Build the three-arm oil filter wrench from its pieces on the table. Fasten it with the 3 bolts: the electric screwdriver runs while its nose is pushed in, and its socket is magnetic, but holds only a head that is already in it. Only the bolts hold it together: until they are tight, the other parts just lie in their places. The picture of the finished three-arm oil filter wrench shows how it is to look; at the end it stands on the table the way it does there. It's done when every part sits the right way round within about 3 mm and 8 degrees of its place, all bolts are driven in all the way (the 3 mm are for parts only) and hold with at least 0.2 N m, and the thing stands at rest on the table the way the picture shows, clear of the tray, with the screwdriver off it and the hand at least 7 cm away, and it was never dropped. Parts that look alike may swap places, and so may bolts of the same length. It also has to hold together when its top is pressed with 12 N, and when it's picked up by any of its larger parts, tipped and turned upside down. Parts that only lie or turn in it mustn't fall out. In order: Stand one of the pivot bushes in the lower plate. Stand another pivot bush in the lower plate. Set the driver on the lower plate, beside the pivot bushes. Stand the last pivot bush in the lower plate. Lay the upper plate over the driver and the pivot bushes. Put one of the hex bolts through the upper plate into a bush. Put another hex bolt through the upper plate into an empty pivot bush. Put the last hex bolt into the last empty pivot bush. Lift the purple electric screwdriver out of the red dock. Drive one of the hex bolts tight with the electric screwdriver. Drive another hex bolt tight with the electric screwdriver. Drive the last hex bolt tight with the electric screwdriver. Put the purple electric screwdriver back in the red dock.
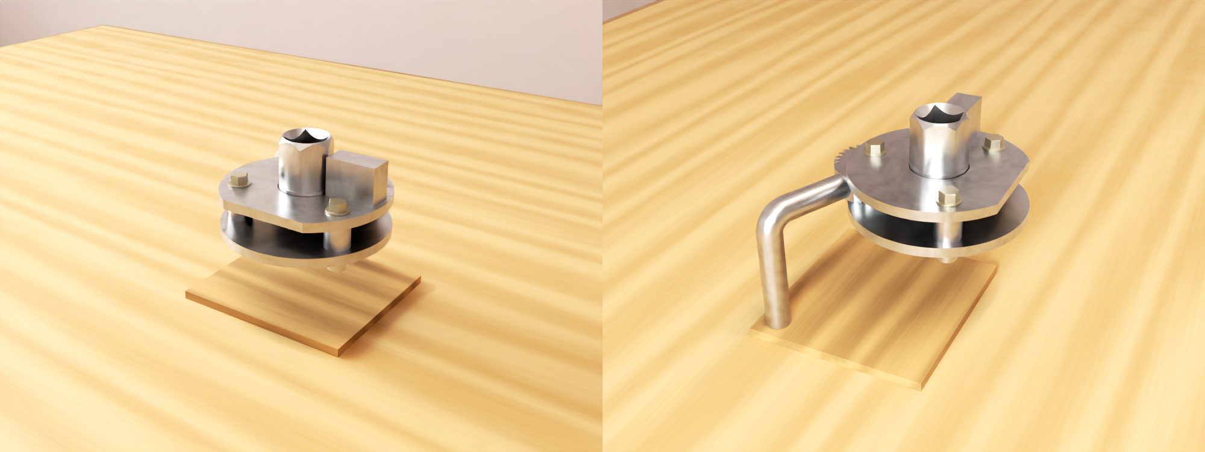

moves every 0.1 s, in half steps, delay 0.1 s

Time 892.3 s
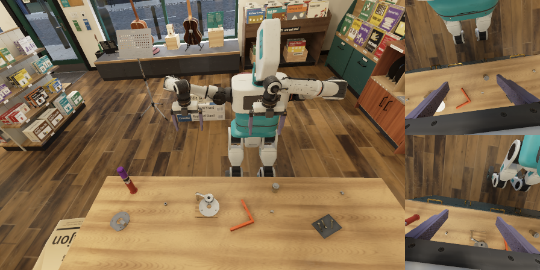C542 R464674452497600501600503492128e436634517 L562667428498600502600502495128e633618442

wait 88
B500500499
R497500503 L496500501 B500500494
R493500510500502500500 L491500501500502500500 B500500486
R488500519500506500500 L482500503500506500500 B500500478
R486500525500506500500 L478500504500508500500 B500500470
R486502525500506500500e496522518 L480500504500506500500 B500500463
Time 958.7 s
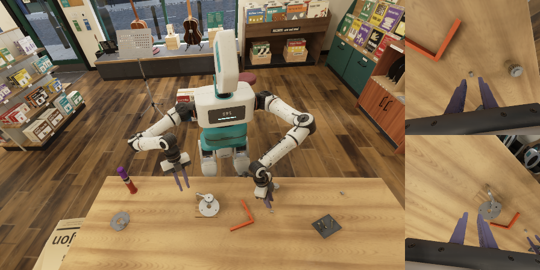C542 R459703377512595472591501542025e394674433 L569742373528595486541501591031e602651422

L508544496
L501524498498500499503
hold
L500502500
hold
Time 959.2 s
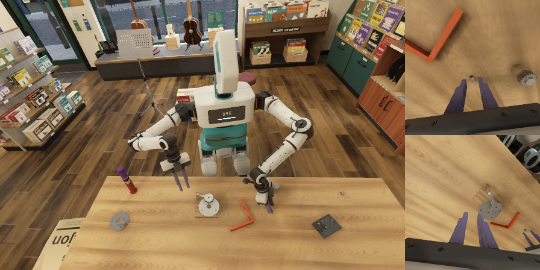C542 R459702377512595472591501542025e394673433 L570748372529594485540502592032e602655421

L500500500500500500497
hold
hold
hold
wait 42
L501504498499490502500
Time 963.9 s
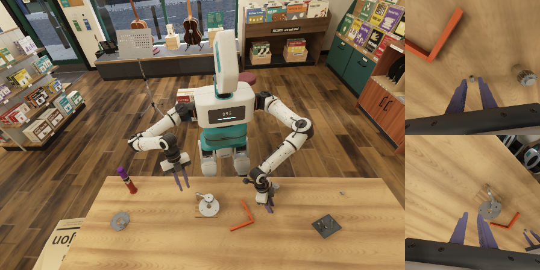C542 R459702377512595472591501542025e394674433 L570748372529594485540502592029e602655421

L501510496499480502500
L501514498500484500500
L503516499
L503520499
L501522498500500500500
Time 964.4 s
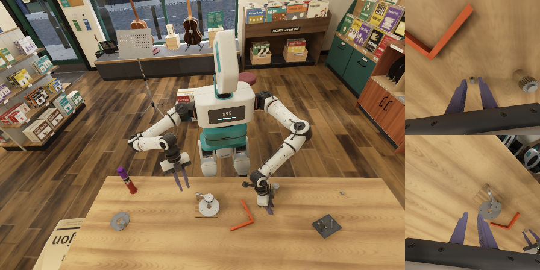C542 R459702377512595472591501542025e394674433 L570751372530595488530502595029e600658421

L498518499e490504497
L498510499
hold
hold
L500502500500500500470
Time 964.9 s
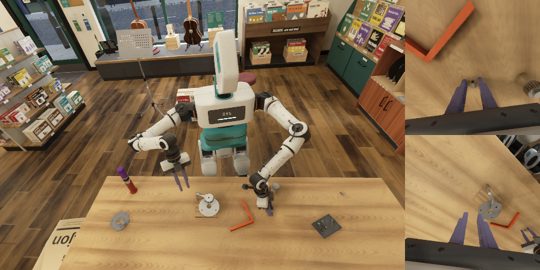C542 R459702377512595472591501542025e394674432 L570755371530595488530502595029e598659420

hold
hold
hold
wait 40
L500498500
L496480501499500502500
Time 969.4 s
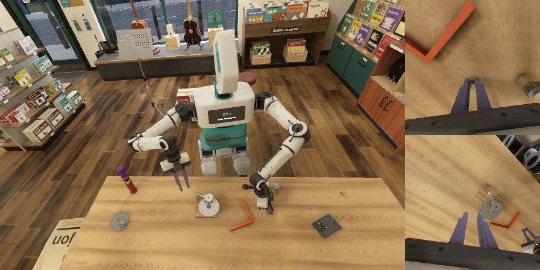C542 R459702377512595472591501542025e394674432 L570755371530595488530502595015e598659420

L485460500501500504500
L456452499501498517500
L423454497500496534500
L408460494501494544500e520494509
L405468495503494551500
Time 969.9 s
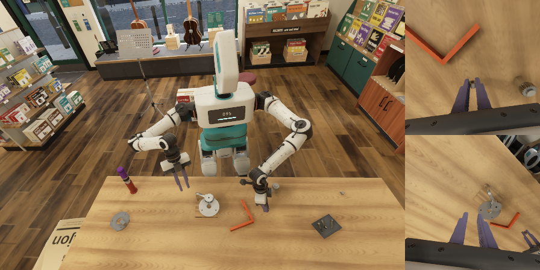C542 R459702377512595472591501542025e394674433 L558745371513599489527508596015e602655422

L403474495504494554500
L401476494504492554500
L399476493506492554500e513534506
L401478496506494554500
L399478495506494554500
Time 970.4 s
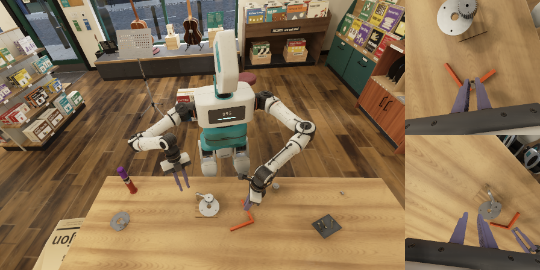C542 R459702377512595472591501542025e394673433 L533739370469595492516513598015e606662423

L399478495508494553500
L399476493508496553500
L399476493510496554500e472564502
L400480491510496554500
L400484491511496552500
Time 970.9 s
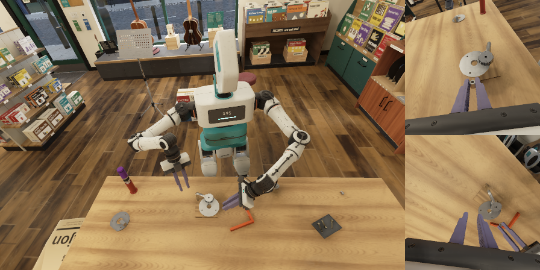C542 R459702377512595472591501542025e394673433 L505734369427568497505510599015e602678424

L406490493510498547500
L412498493510498541500
L435514498506498527500
L460528500503498511500
L483526501
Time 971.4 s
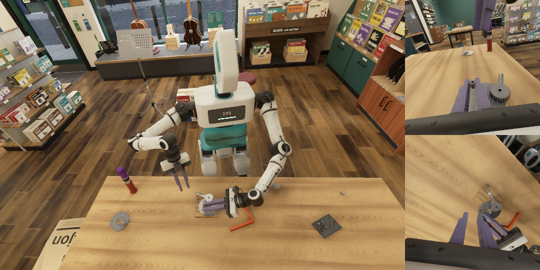C542 R459702377512595472591501542025e394673433 L480733367406534501501501600015e584696426

L496516501500500500500
hold
hold
hold
hold
hold
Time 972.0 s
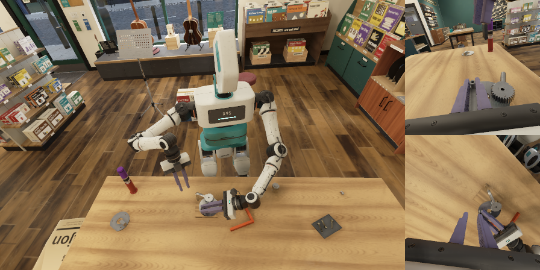C542 R459702377512595472591501542025e394673433 L478737367405533501501501600015e580698427

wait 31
L499500502
L497502503
L496504505
L499504504
hold
L500502500
